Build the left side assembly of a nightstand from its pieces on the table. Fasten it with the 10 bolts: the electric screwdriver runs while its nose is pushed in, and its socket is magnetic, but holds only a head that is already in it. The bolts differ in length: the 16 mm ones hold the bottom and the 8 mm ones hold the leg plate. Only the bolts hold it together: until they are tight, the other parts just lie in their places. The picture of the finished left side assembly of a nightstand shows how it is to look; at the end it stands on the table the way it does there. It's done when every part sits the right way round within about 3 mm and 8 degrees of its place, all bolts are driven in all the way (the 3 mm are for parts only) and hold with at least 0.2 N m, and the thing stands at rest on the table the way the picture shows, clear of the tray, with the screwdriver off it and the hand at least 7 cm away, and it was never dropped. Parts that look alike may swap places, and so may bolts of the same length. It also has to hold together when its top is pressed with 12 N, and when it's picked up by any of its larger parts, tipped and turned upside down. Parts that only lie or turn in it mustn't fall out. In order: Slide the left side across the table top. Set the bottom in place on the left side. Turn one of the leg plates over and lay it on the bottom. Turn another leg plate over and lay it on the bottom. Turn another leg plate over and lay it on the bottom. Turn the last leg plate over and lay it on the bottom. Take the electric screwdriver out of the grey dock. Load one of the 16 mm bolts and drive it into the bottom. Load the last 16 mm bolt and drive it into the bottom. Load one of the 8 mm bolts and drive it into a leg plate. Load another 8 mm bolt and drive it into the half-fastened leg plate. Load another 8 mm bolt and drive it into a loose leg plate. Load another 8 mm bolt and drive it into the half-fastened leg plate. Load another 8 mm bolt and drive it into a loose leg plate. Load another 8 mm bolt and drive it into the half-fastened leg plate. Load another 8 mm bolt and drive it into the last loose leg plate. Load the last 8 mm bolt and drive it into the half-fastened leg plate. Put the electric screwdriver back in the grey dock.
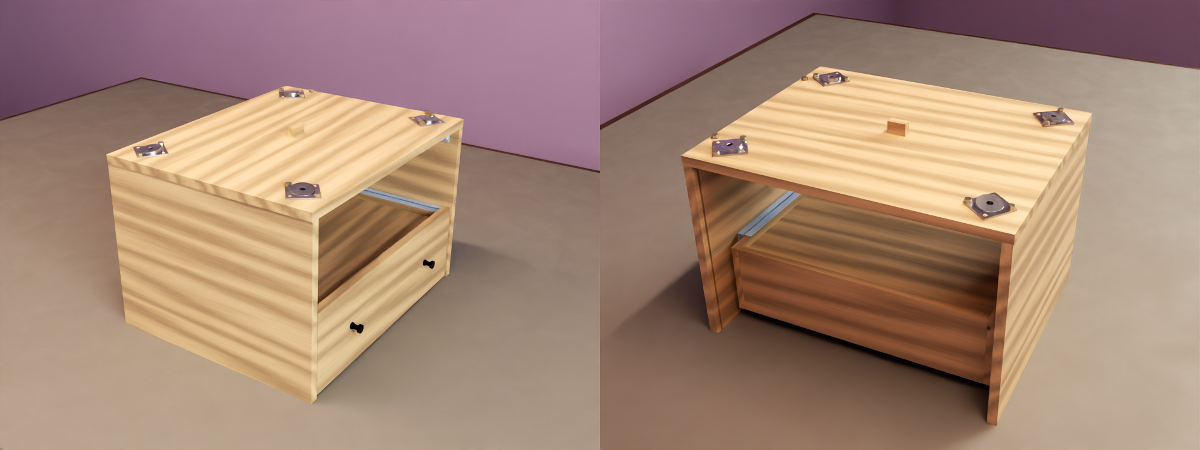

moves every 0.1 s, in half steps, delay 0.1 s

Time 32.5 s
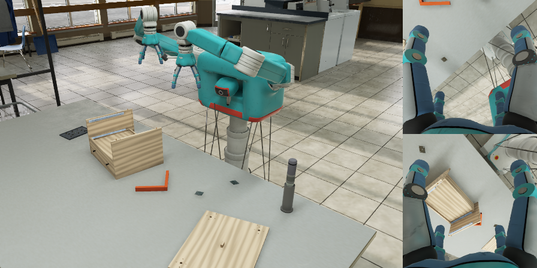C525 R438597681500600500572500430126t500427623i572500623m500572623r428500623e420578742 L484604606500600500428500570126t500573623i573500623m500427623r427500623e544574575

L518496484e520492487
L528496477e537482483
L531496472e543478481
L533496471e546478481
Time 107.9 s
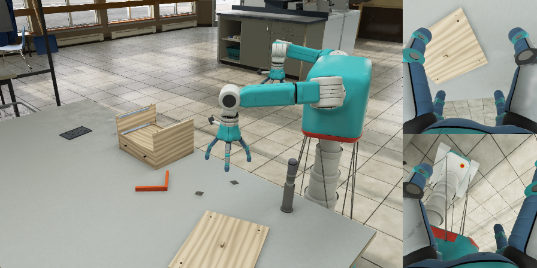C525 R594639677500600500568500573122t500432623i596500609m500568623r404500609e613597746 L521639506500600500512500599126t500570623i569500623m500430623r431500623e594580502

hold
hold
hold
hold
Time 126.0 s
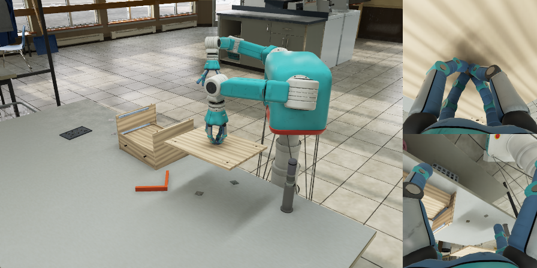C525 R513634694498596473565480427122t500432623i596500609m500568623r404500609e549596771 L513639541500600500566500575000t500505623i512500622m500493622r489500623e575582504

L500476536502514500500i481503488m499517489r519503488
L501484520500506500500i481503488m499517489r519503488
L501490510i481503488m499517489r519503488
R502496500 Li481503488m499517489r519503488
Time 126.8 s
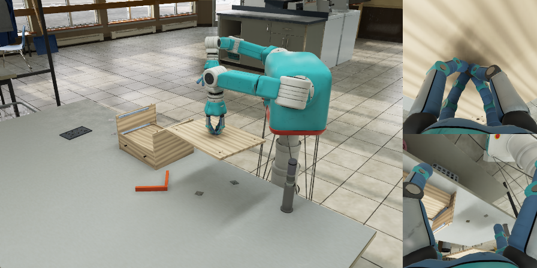C525 R513633694498596473565480427122t500432623i596500609m500568623r404500609e549596770 L512635550500600500575500566000t500505623i512500622m500493622r489500623e570581506

Li481503488m499517489r519503488
Li481503488m499517489r519503488
Li481503488m499517489r520503488
Li481503488m499517489r520503488
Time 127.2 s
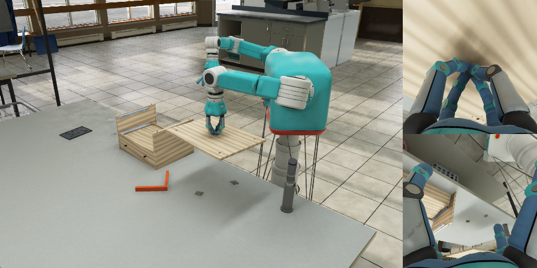C525 R513633694498596473565480427122t500432623i596500609m500568623r404500609e549596770 L512635550500600500575500566000t500505623i512500622m500493622r489500623e570581506

Li481503488m499517489r519503488
Li481503488m499517489r520503488
Li481503488m499517489r520503488
Li481503488m499517489r520503488
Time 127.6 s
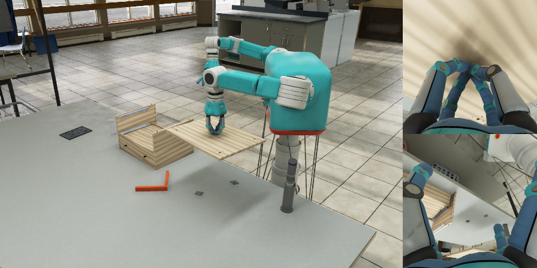C525 R513633694498596473565480427122t500432623i596500609m500568623r404500609e549596770 L512635550500600500575500566000t500505623i512500622m500493622r489500623e570581506

Li481503488m499517489r520503488
Li481503488m499517489r520503488
Li481503488m499517489r520503488
Li481503488m499517489r520503488
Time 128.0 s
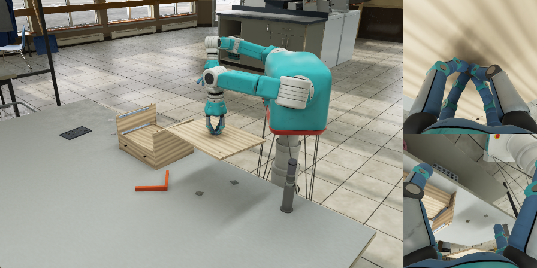C525 R513633694498596473565480427122t500432623i596500609m500568623r404500609e549596770 L512635550500600500575500566000t500505623i512500622m500493622r489500623e570581506

Li481503488m499517489r520503488
Li481503488m499517489r520503488
Li481503488m499517489r520503488
Li481503487m499517489r520503487
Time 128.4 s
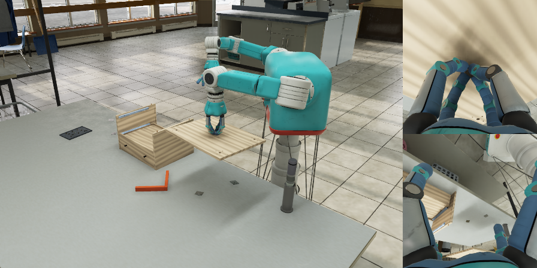C525 R513633694498596473565480427122t500432623i596500609m500568623r404500609e549596770 L512635550500600500575500566000t500505623i512500622m500493622r489500623e570581506

Li481503487m499517489r520503487
Li481503488m499517489r520503487
Li481503488m499517489r520503487
Li481503488m499517489r520503487
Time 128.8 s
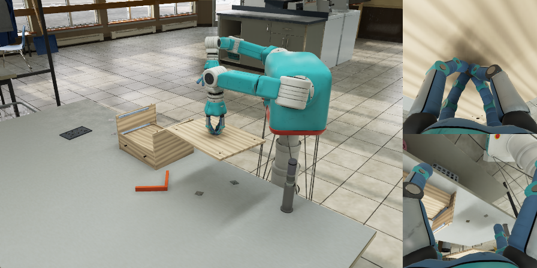C525 R513633694498596473565480427122t500432623i596500609m500568623r404500609e549596770 L512635550500600500575500566000t500505623i512500622m500493622r489500623e570581506

Li481503488m499517489r520503487
Li481503488m499517489r520503487
Li481503488m499517489r520504487
Li481503488m499516489r520504487
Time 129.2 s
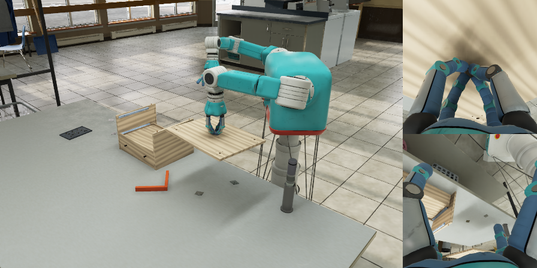C525 R513633694498596473565480427122t500432623i596500609m500568623r404500609e549596770 L512635550500600500575500566000t500505623i512500622m500493622r489500623e570581506

Li481504488m499516489r520504487
Li481504488m499516489r520504487
Li481504488m499516489r520504487
Li481504488m499516490r520504487
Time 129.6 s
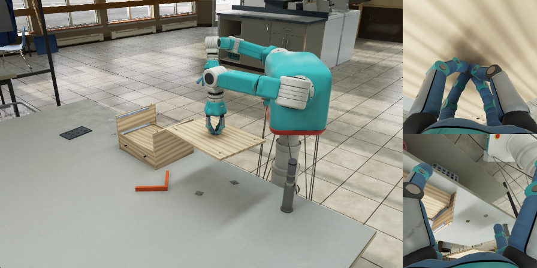C525 R513633694498596473565480427122t500432623i596500609m500568623r404500609e549596770 L512635550500600500575500566000t500505623i512500622m500493622r489500623e570581506

Li481504488m499516490r520504487
Li481504488m499516490r520504487 B500500499
R504496504500502500500 L498494504500502500500i481504488m499516489r520504487 B500500493
R509496513500504500500 L491494512500504500500i481504488m499517489r520504487 B500500481
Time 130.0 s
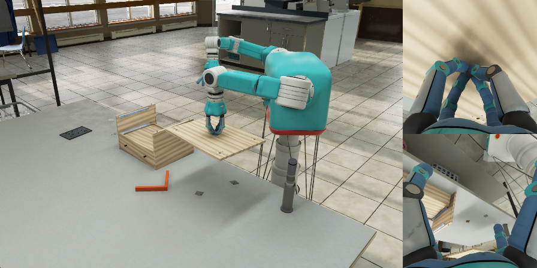C525 R513633694498596473565480427122t500432623i596500609m500568623r404500609e549596770 L512635550500600500575500566000t500505623i512500622m500493622r489500623e570581506

R515496525500506500500 L481494525500506500500i481504488m499516489r520504487 B500500468
R521498533500510500500 L473494537500510500500i481504488m499516490r520504487 B500499458
R522498534500510500500 L472494540500510502500i481504488m499516490r520504487 B500497449
R519498533500508500500 L475494539500508502500i481504488m499516490r520504487 B500496441
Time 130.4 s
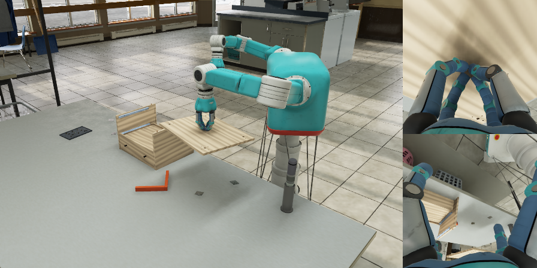C525 R520633705494596473555481419122t500432623i596500609m500568623r404500609e564596778 L501635562501600500583499556000t500505623i512500622m500493622r489500623e552582511

R522496531500508500500 L483494537500508500500i481504489m499516490r520504487 B500494434
R523496525500508500500 L488494536500508500500i481504489m499516490r520504487 B500492429
R518498521e532488511 L493494532500506500500i481504488m499516490r520504487 B500490427
R514498517500502500500 L500494527500504500500i481504488m499516490r520504487 B500488425
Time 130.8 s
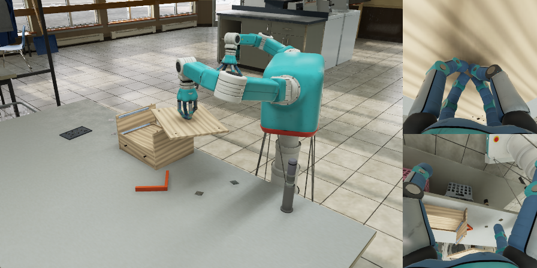C525 R535633722488596475536481409122t500432623i596500609m500568623r404500609e598595785 L485635588500600500593500537000t500505623i512500622m500493622r489500623e519583529

R512496513500502500500 L503494518i481504488m499516490r520504487 B499485428
R508496510 L507494508i481504488m499516490r520504487 B498482433
R502496506500498500500 L510496498501498502500i481504488m499516490r520504487 B497479436
R497496504 L511496495501496502500i481504488m499516490r520504487 B497476440
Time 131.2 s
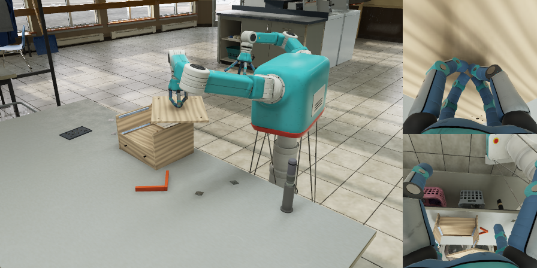C525 R559633740482596479509480402122t500432623i596500609m500568623r404500609e633593782 L473635625500600500600500509000t500505623i512500622m500493622r489500623e491584554

R496498505500496500500 L510494494500496500500i481504488m499516490r520504487 B497474446
R492498503500494500500 L510494489500496500500i481504488m499516490r520504487 B497472454
R487498499500494500500 L509494477500494500500i481504488m499516490r520504487 B496470464
R482496496502494499500 L508494470500492500500i481504488m499516490r520504487 B496468473
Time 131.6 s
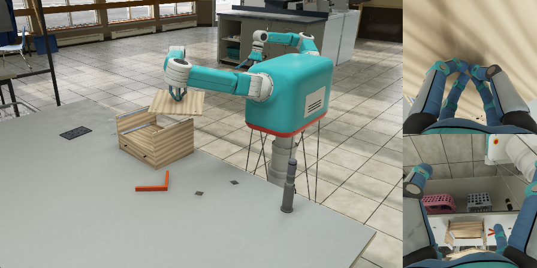C525 R573633747479596482495480402122t500432623i596500609m500568623r404500609e654593775 L472635645500600500600500495000t500505623i512500622m500493622r489500623e476584573

R481494492502492499500 L509494466500492500500i481504488m499516490r520504487 B497468476
R484496495500494500500 L508494471500494500500i481504488m499516490r520504487
R479500496500494500500 L505496471500494500500i481504488m499516490r520504487 B503466495
R479496493501492502500 L503494469500492500500i481504488m499516490r521504487 B512465496
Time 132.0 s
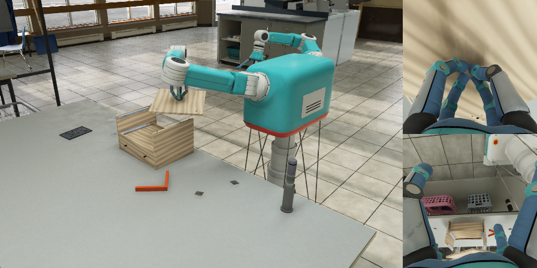C525 R574633747480596482495480402122t500432623i596500609m500568623r404500609e654594773 L473635645500600500600500495000t500505623i512500622m500493622r489500623e475583572

R477498498498492501500 L501494476500492500500t500486491i481504488m499516490r520504487 B521465513
R466500498499492498500 L495498470499492498500i481504488m499516490r521504487 B529466522
R467496489500492500500 L495496461499492498500i481504488m499516489r521504486 B537467523
R479496492 L500494473i481504488m499516490r521504487 B545468524
